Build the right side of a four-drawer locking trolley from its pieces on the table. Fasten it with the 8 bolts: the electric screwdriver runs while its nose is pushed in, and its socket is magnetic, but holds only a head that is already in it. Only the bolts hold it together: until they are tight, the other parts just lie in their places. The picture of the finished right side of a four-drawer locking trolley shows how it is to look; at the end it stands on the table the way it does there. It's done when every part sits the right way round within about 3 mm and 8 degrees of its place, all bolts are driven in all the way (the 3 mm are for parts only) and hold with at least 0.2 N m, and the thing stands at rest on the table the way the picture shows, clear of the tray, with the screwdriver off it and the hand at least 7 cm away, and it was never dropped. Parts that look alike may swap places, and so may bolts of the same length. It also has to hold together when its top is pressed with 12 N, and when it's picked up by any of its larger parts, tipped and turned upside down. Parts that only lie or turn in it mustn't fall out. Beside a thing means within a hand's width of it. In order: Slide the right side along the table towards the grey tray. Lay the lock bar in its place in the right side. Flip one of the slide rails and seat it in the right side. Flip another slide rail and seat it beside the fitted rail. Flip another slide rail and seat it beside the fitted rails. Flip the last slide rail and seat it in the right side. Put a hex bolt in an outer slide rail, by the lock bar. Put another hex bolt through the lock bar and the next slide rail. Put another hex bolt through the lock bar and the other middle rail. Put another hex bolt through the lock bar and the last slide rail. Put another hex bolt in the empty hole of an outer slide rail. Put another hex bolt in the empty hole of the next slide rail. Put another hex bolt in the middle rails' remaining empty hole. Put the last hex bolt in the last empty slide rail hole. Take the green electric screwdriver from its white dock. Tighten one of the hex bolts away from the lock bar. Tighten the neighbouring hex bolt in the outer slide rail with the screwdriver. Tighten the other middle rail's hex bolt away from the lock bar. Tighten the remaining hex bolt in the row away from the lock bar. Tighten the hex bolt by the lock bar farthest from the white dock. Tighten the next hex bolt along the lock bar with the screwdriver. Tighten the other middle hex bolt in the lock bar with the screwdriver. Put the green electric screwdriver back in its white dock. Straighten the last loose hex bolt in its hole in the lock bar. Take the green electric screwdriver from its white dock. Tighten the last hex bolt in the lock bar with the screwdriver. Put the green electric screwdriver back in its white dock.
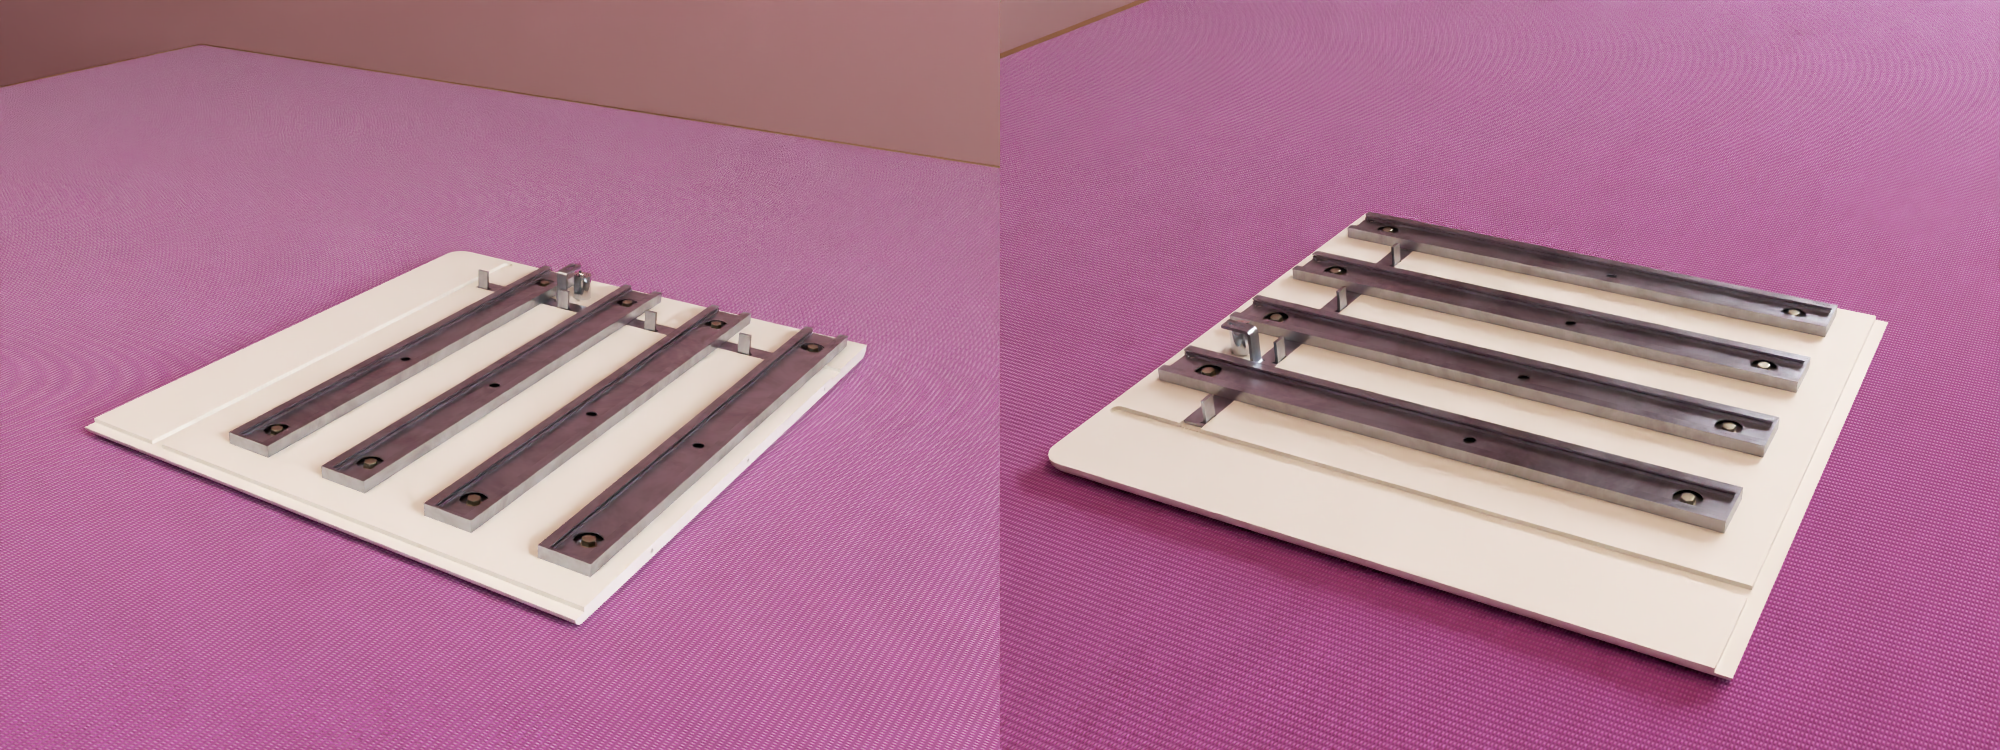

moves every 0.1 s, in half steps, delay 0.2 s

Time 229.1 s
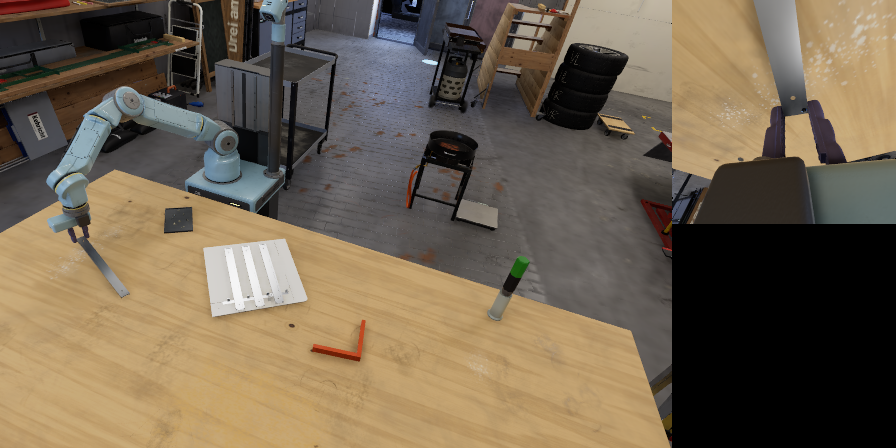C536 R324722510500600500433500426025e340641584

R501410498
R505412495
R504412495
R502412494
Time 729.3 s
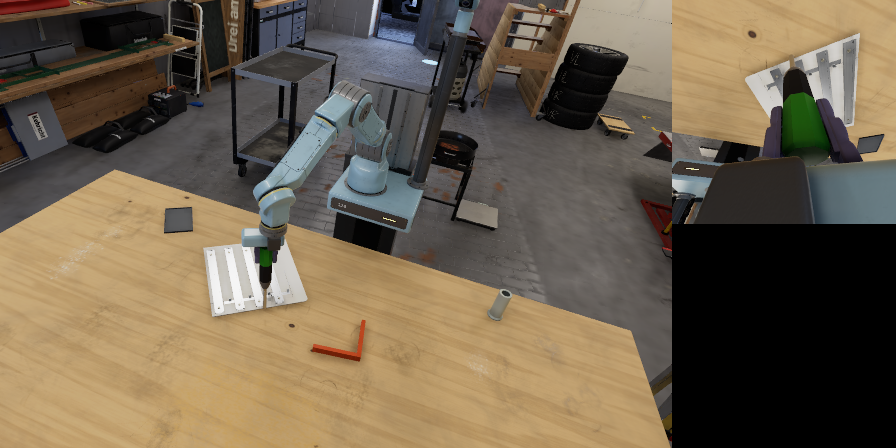C536 R477688456500600499402500482032e518598515

hold
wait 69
R500490500
R500472500
R498446499e512480510
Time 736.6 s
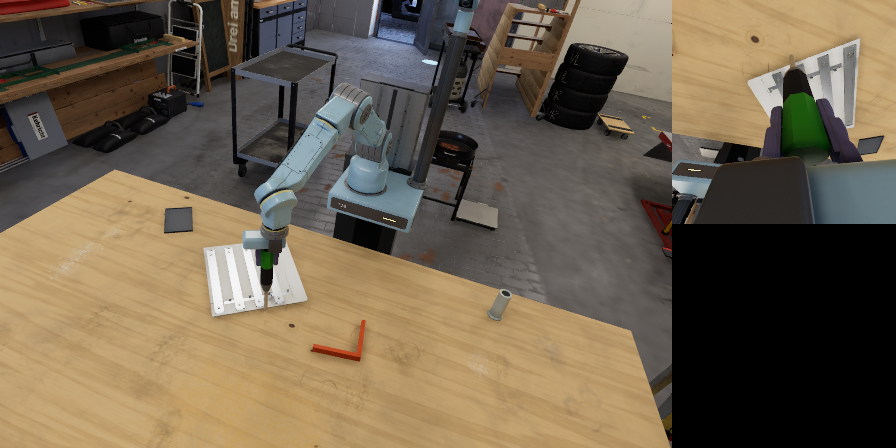C536 R477688455500600499402500482032e518598515

R498420499
R502402499
R506392500
R525402501
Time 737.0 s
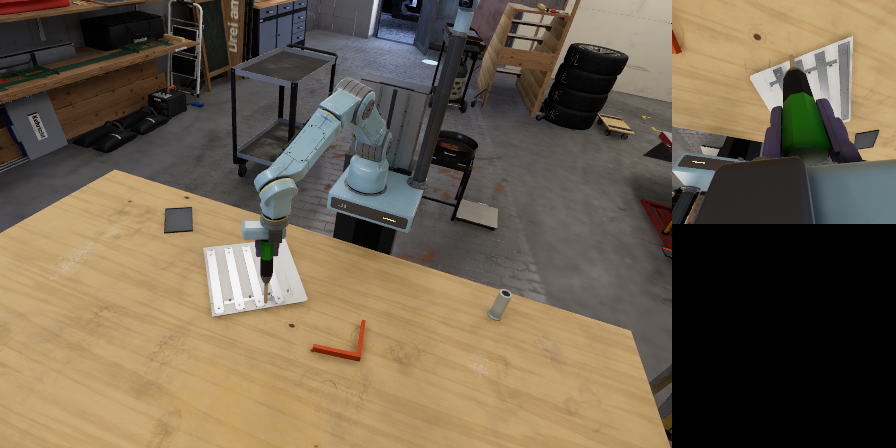C536 R477675455500600499402500482032e521592519

R555422503
R583448507
R601472509
R607490511
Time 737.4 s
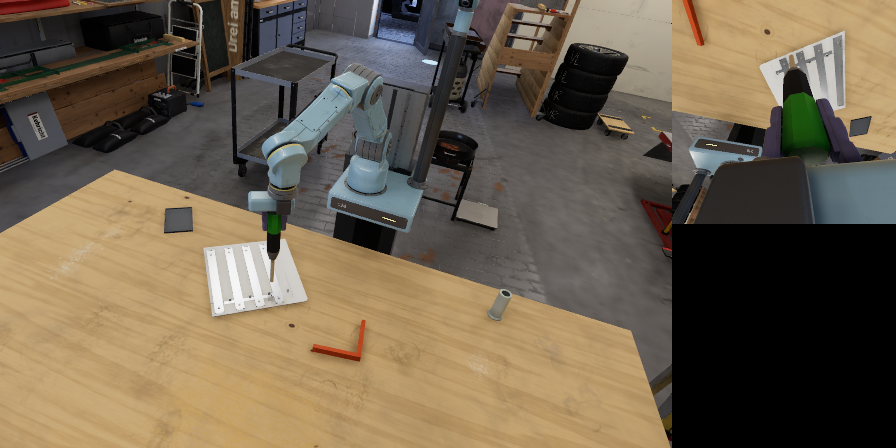C536 R485656456500600499402500482032e528583525

R606496509
R606496507
R608498507
R606498507
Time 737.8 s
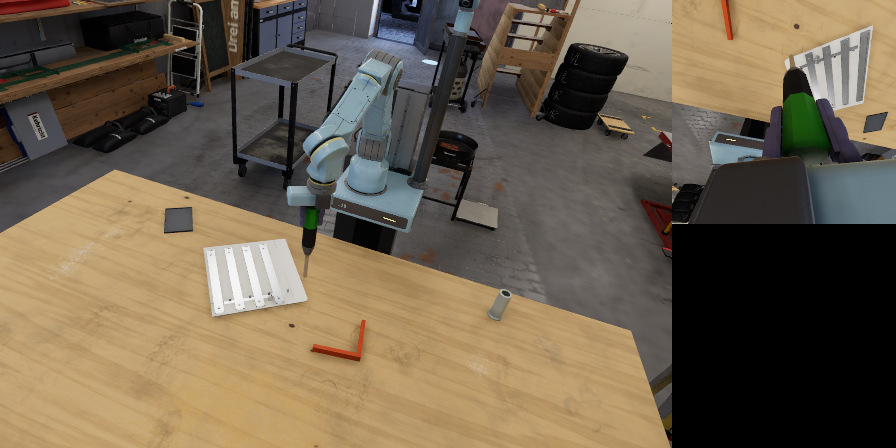C536 R506654457500600499402500482032e538577529

R607494509e555482519
R611494512
R611494512
R607498511
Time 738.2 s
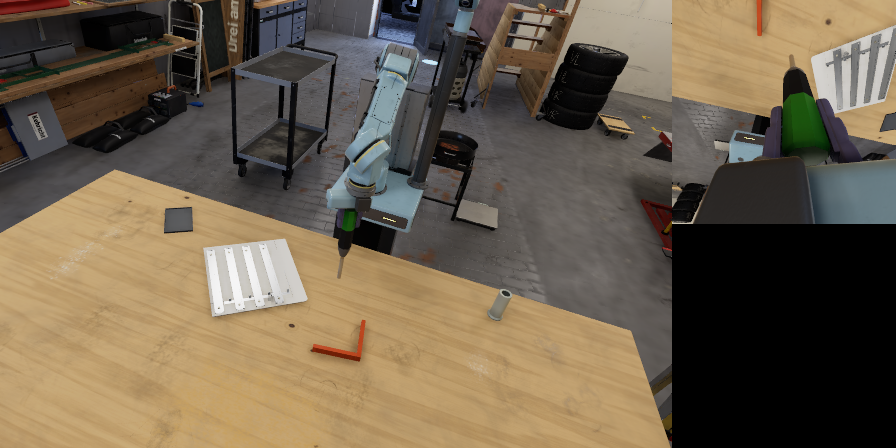C536 R532654460500600499402500482032e552572535

R607500511
R611502512
R608500514
R604498512
